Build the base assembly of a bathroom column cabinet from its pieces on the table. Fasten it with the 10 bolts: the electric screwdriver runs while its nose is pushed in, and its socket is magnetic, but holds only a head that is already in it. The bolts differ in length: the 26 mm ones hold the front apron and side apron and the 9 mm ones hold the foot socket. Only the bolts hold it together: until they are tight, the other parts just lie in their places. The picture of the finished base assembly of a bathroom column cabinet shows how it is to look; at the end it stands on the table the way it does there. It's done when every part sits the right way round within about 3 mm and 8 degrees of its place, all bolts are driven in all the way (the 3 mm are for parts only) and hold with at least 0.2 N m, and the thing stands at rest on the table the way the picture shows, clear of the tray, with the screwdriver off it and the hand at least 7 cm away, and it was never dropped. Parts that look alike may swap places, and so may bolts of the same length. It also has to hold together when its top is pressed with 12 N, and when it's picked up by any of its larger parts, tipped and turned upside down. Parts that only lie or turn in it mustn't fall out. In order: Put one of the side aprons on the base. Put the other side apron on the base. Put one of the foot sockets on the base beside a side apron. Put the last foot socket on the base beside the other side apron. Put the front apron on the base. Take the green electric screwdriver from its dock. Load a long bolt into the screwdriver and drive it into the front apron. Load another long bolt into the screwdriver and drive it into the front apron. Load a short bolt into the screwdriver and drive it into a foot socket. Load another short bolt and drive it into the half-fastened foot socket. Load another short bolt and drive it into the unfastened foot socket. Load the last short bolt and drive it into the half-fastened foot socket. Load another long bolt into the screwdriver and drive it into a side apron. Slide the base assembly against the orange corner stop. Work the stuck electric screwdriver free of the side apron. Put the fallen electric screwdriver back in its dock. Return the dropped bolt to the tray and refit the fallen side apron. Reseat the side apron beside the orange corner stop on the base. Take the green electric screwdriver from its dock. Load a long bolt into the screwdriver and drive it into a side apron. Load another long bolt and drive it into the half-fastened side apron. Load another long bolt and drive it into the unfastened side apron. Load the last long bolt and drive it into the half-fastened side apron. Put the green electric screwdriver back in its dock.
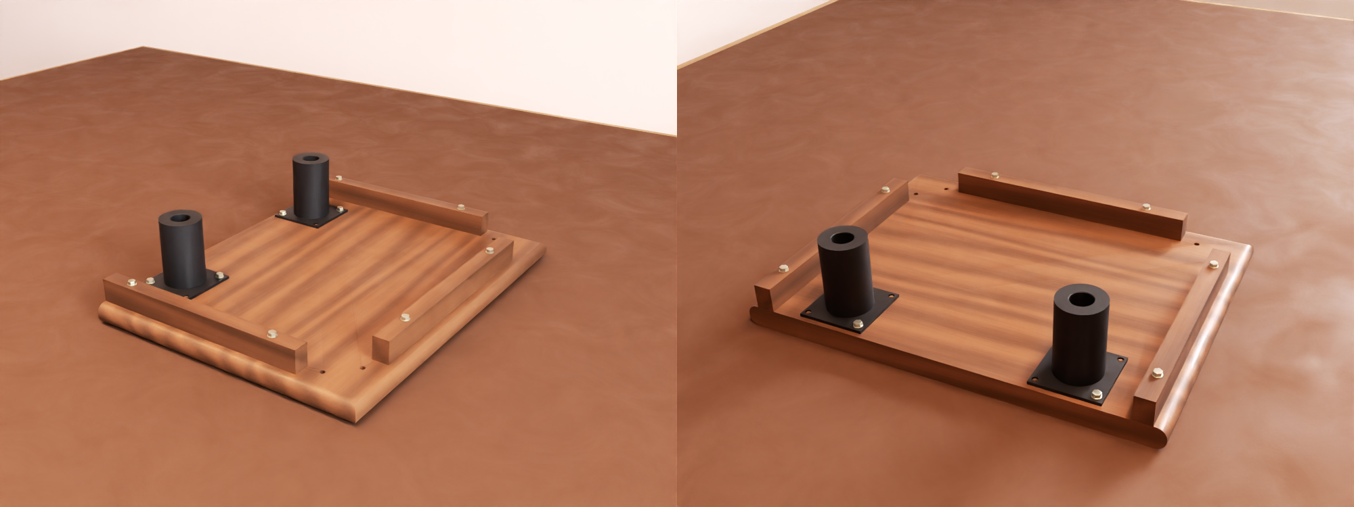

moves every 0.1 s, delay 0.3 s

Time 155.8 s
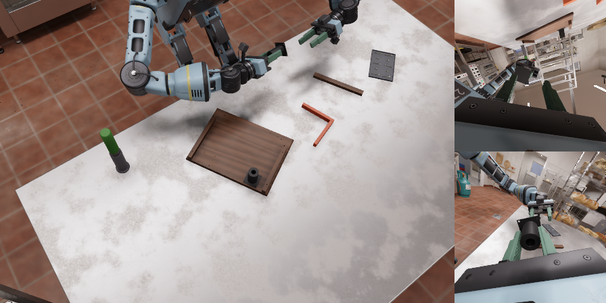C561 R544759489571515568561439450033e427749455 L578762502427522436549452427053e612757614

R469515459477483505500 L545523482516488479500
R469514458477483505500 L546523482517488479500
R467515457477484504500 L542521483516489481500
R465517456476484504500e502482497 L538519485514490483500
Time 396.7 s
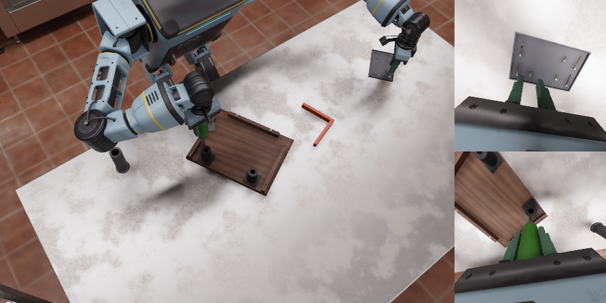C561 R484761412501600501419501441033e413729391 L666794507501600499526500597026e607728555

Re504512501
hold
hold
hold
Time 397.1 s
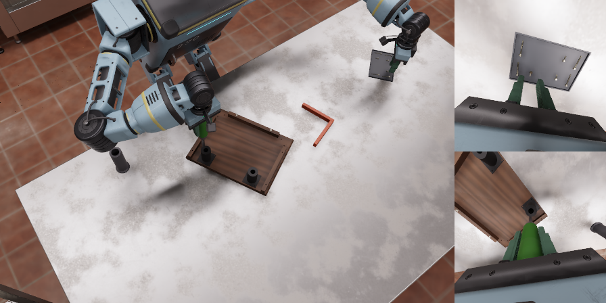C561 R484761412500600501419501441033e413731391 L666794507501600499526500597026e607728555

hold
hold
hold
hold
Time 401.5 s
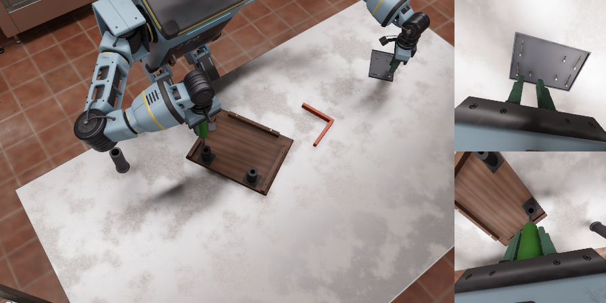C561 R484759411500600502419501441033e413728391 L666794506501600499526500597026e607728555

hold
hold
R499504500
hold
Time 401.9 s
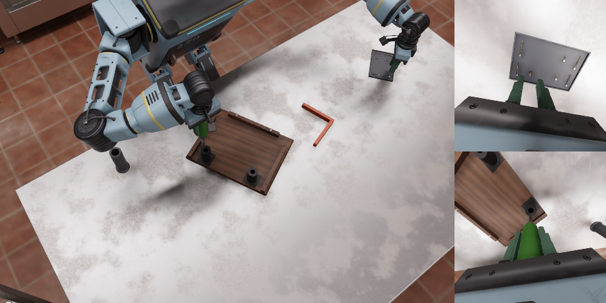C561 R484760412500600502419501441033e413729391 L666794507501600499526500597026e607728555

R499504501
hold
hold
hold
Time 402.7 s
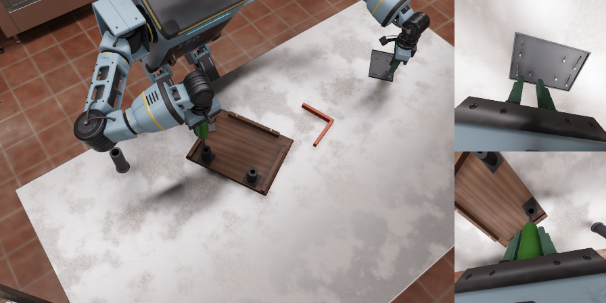C561 R484761412500600501419501441033e413731391 L666794507501600499526500597026e607728555

hold
hold
hold
hold
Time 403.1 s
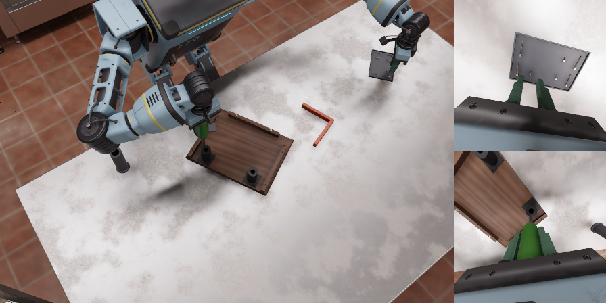C561 R484761412500600501419501441033e414732391 L666794507501600499526500597026e607729555

hold
R499502500
R499499499e498495500
R499497499
R499496500e499490499
R500495500
hold
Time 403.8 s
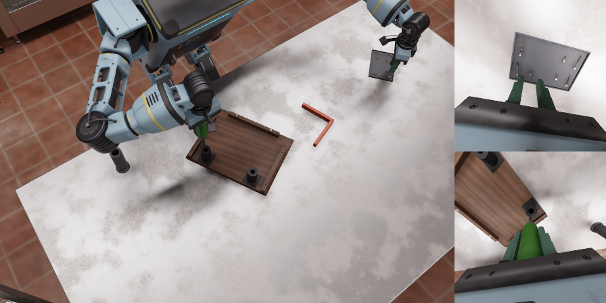C561 R484760411500600502419501441033e413731391 L666794506501600499526500597026e607728555

hold
hold
hold
hold
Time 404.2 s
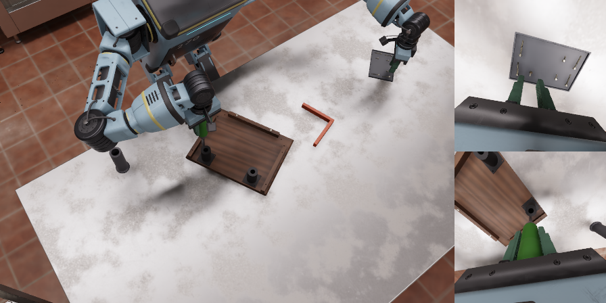C561 R484759411500600502419501441033e413729391 L666794506501600499526500597026e607728555

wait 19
R499501501
R499503501
R500504501
R500505500
R500505500
hold
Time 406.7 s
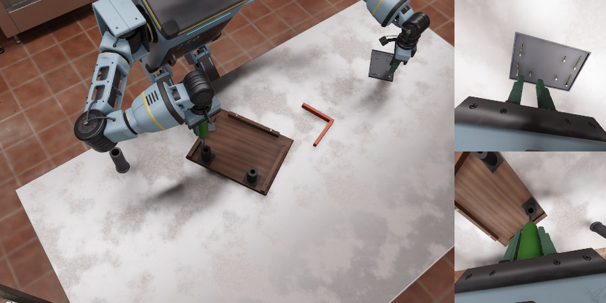C561 R484760412500600502419501441033e413729391 L666794507501600499526500597026e607728555

hold
hold
hold
hold
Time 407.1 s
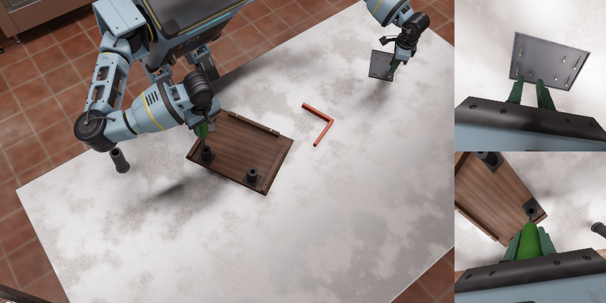C561 R484761412500600501419501441033e413729391 L666794507501600499526500597026e607728555

hold
hold
Re503511501
hold
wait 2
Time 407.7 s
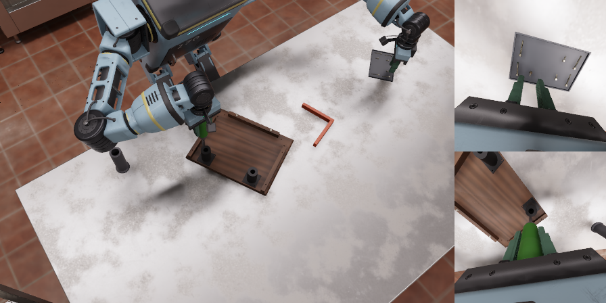C561 R484761412500600501419501441033e413731391 L666794507501600499526500597026e607728555

hold
hold
hold
hold
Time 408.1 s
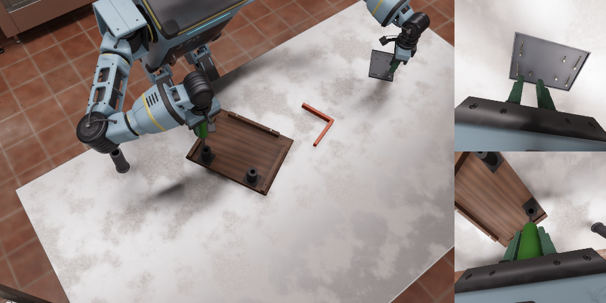C561 R484761412500600501419501441033e413732391 L666794507501600499526500597026e607728555

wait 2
R499501501
R499498501e500494499
R500497501e499490499
R500495501
Re501493499
hold
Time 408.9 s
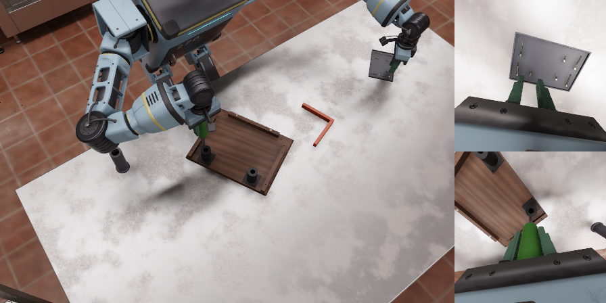C561 R484760412500600501419501441033e413730391 L666794506501600500526500597026e607728555

hold
R500498499
hold
hold
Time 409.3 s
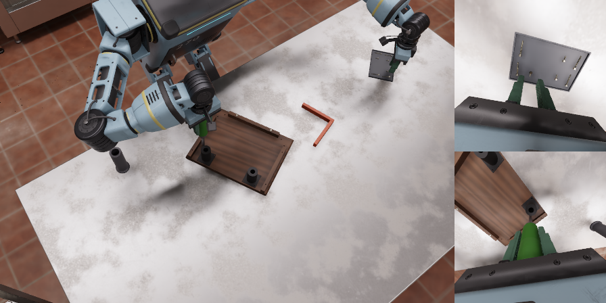C561 R484759412499600502419501441033e413728391 L666794506501600499526500597026e607728555

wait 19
R500501501
R500503501
R500505500
R500505500
R500505500
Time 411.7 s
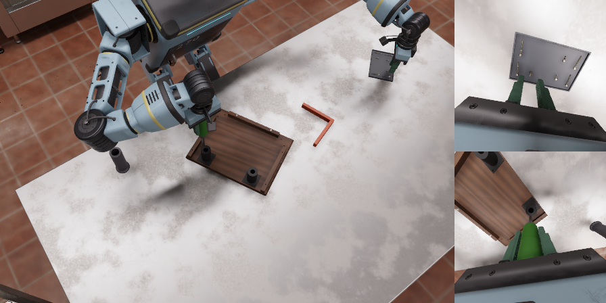C561 R484760412500600502419501441033e413728391 L666794506501600499526500597026e607728555

hold
hold
hold
hold
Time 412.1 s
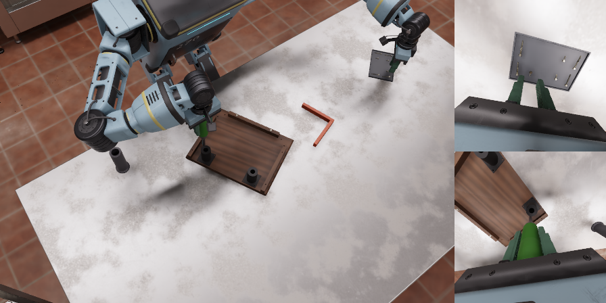C561 R484761412501600501419501441033e413729391 L666794507501600499526500597026e607728555

hold
R498504500
hold
Re504514501
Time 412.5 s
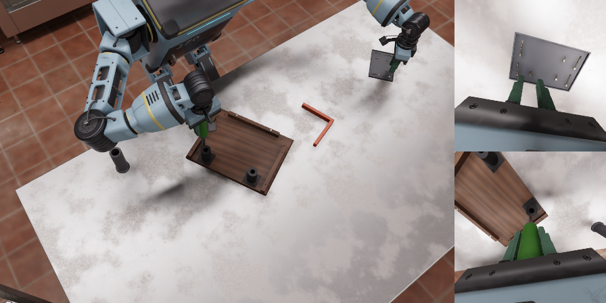C561 R484760412501600501419501441033e413729391 L666794507501600499526500597026e607728555

hold
hold
hold
hold
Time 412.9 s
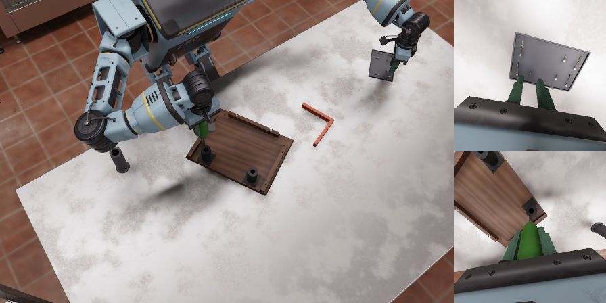C561 R484761412500600501419501441033e414732391 L666794507501600499526500597026e607729555

hold
hold
hold
hold
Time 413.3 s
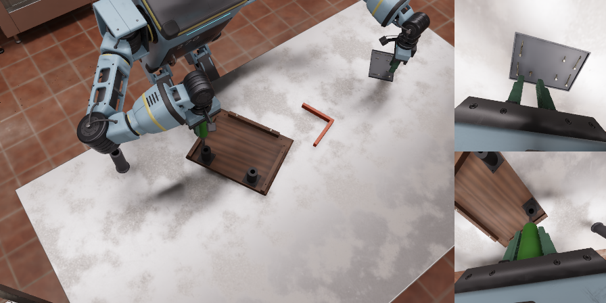C561 R484761412500600501419501441033e414732391 L666794507501600499526500597026e607729555

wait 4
R499500500e499495500
R499497500
R499496500e498490499
R499495501
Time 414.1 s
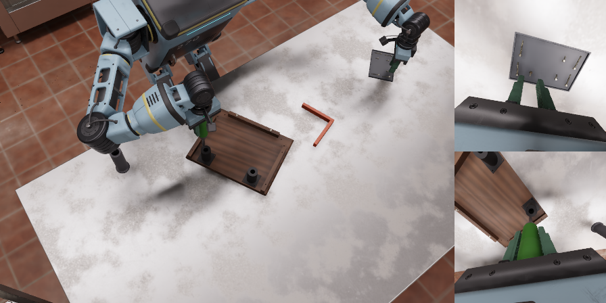C561 R484761412500600501419501441033e414731391 L666794507501600499526500597026e607728555

R499494501
hold
hold
hold
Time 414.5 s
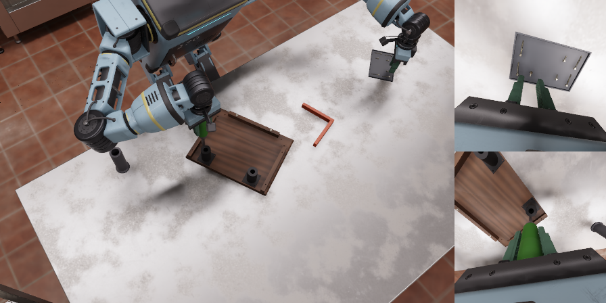C561 R483760412500600502419501441033e413729391 L666794506501600499526500597026e607728555

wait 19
R500500500
R500502501
R500504501
R500504500
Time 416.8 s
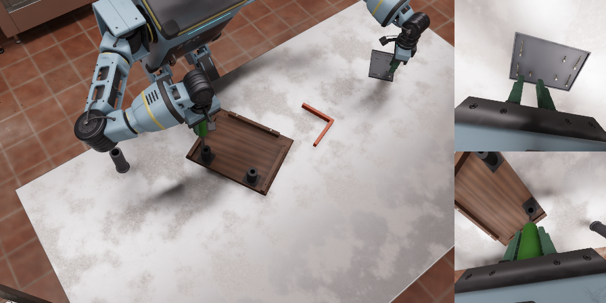C561 R484759412500600502419501441033e413729391 L666794506501600499526500597026e607728555

R500505500
R500505500
hold
hold
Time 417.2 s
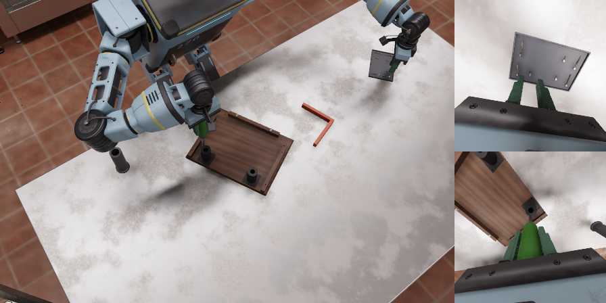C561 R484760412500600502419501441033e413729391 L666794507501600499526500597026e607728555

hold
hold
hold
hold
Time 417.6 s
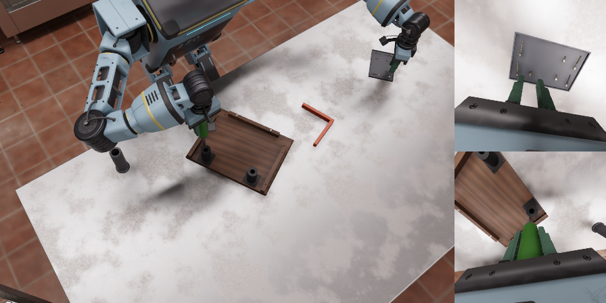C561 R484761412501600501419501441033e413729391 L666794507501600499526500597026e607728555

hold
Re503512501
hold
hold
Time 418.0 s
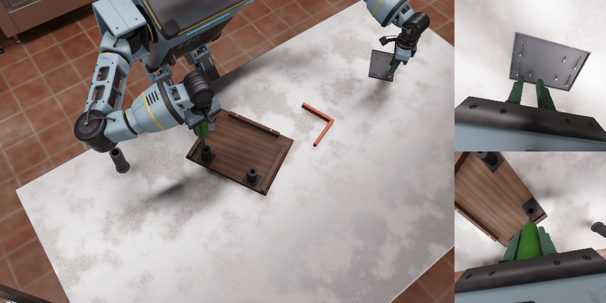C561 R484761412500600501419501441033e413729391 L666794507501600499526500597026e607728555

hold
hold
hold
hold
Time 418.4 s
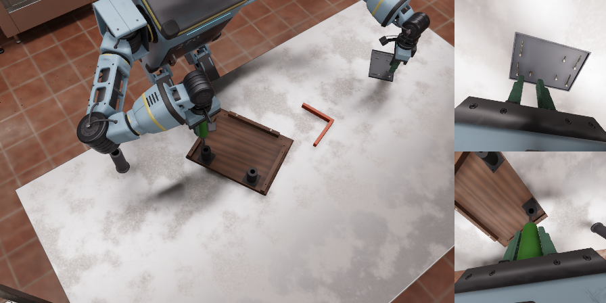C561 R484761412500600501420501441033e414732391 L666794507501600499526500597026e607728555

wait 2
R500501500
R500499501e499494499
R500497501
R499495501e498491499
R499494501
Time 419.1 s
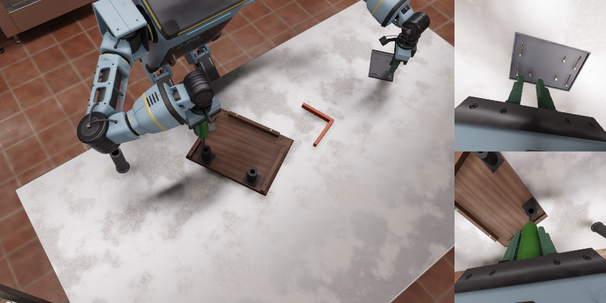C561 R484760412500600501419500441033e414731391 L666794506501600499526500597026e607728555

hold
hold
hold
hold
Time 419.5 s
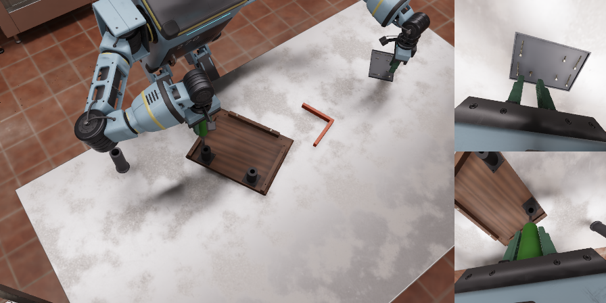C561 R484759412500600502419501441033e413729391 L666794506501600499526500597026e607728555

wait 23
R500501500
R500503500
R500505500
R500505500
R500505500
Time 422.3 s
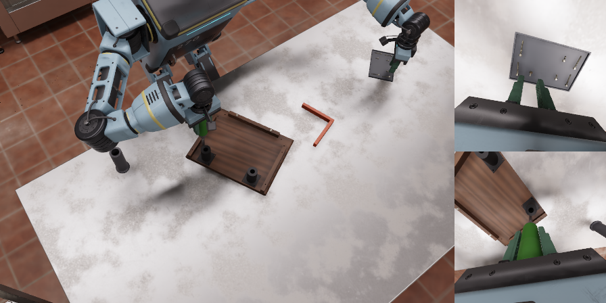C561 R484760412500600502419501441033e413729391 L666794506501600499526500597026e607728555

hold
R499504500
hold
hold
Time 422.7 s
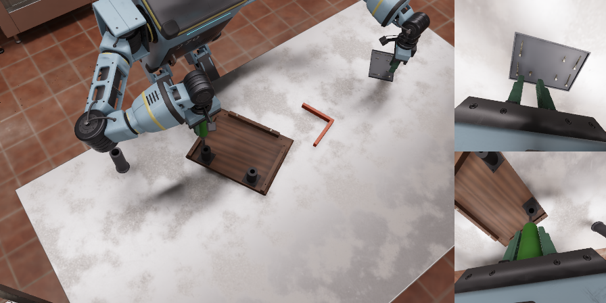C561 R484760412501600501419501441033e413729391 L666794507501600499526500597026e607728555

hold
hold
hold
Re502512502
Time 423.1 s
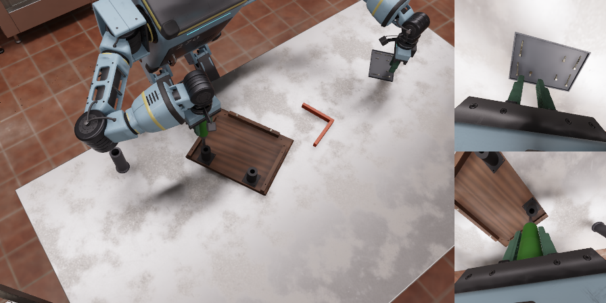C561 R484761412501600501419501441033e413729391 L666794507501600499526500597026e607729555

hold
hold
hold
hold
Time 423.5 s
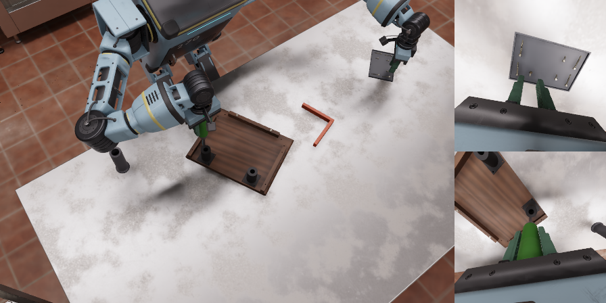C561 R484761412500600501419501441033e414732391 L666794506501600499526500597026e607728555

hold
hold
hold
hold
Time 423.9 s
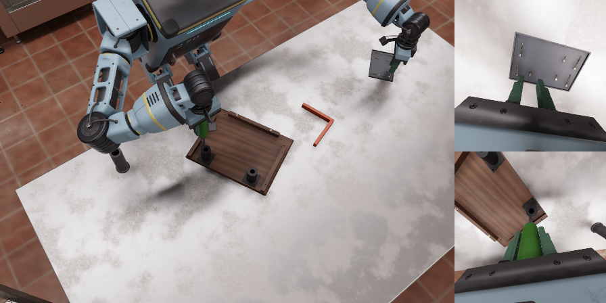C561 R484761412500600501420501441033e414732391 L666794507501600499526500597026e607728555

hold
hold
hold
hold
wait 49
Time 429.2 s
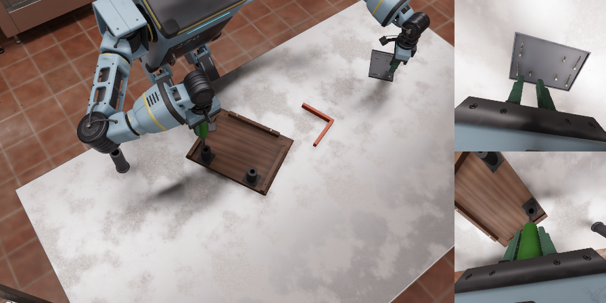C561 R484761412500600501419501441033e414732391 L666794507501600499526500597026e607728555

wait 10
R500504500
hold
hold
R499504501
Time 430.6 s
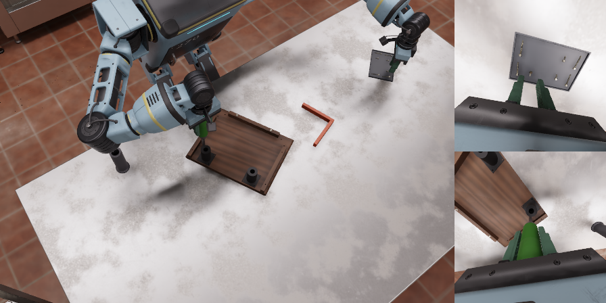C561 R484761412500600501419501441033e414732392 L666794507501600499526500597026e607728555

hold
hold
R500504500
hold
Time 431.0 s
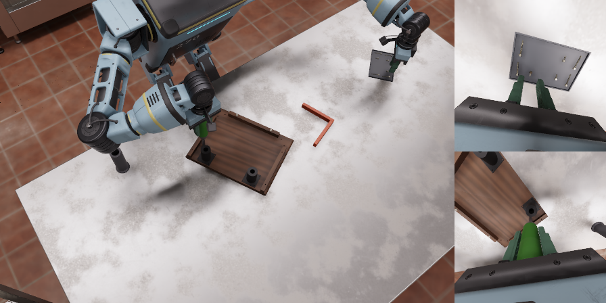C561 R484761412500600501419501441033e414732392 L666794507501600499526500597026e607728555

hold
R499504500
R499505500
hold
R500504500
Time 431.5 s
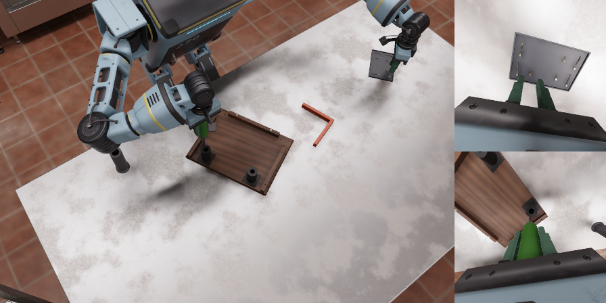C561 R484761412500600501419500441033e414732392 L666794507501600499526500597026e607728555

hold
hold
hold
hold
hold
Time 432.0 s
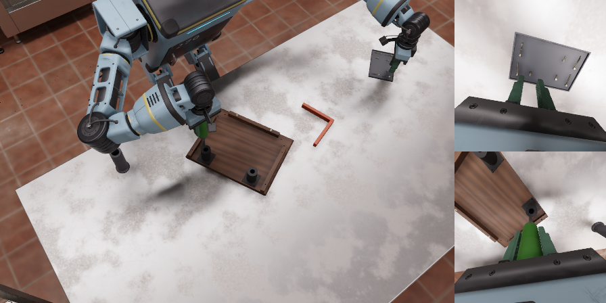C561 R484761412500600501419501441033e414732392 L666794507501600499526500597026e607728555

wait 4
Re505520503
hold
hold
R499505500
hold
hold
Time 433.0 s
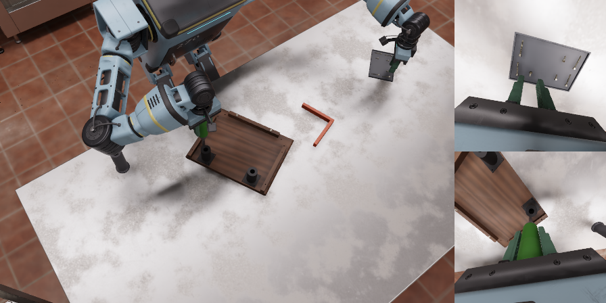C561 R484761412500600501419500441033e416737392 L666794507501600499526500597026e607728555

R500504500
hold
hold
hold
hold
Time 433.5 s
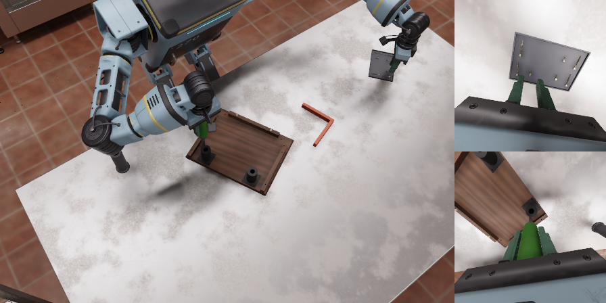C561 R484761412500600501419501441033e416737392 L666794507501600499526500597026e607728555

hold
R499505500
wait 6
Re503510501
hold
hold
hold
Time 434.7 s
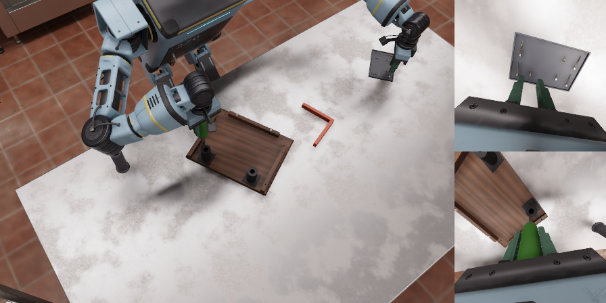C561 R484761412500600501419501441033e416738392 L666794507501600499526500597026e607728555

hold
hold
hold
hold
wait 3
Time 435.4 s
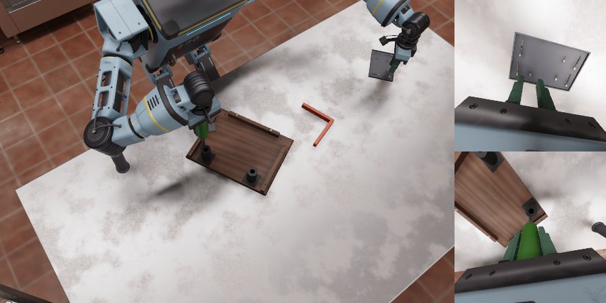C561 R484761412500600501419501441033e416739392 L666794507501600499526500597026e607729555

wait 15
R500504501
hold
hold
R500505500
hold
hold
hold
R499504500
hold
hold
hold
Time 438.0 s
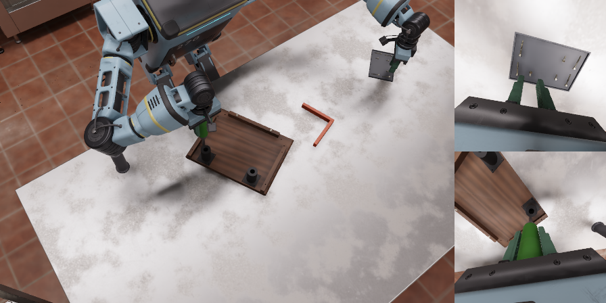C561 R484761412500600501419500441033e416739392 L666794507501600499526500597026e607729555

R500505501
hold
hold
hold
hold
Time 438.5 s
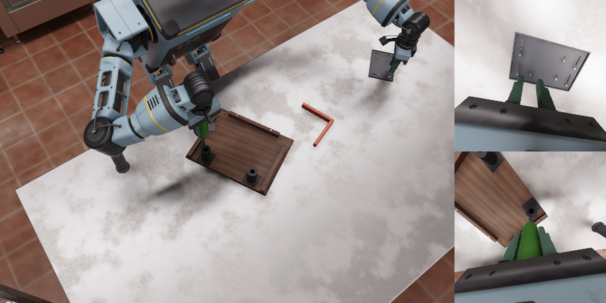C561 R484761412500600501419501441033e416739392 L666794507501600499526500597026e607729555

hold
hold
hold
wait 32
R500504500
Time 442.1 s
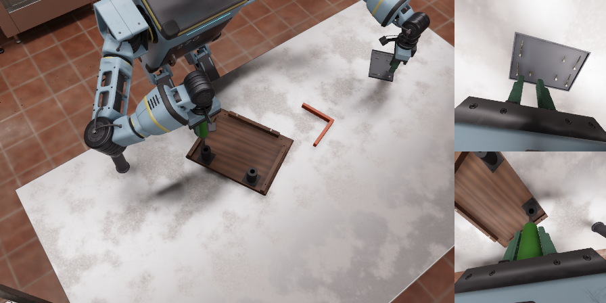C561 R484761412500600501419500441033e416739392 L666794507501600499526500597026e607729555

R500502500
R500500500e498496500
R500499500
R500499500e497493499
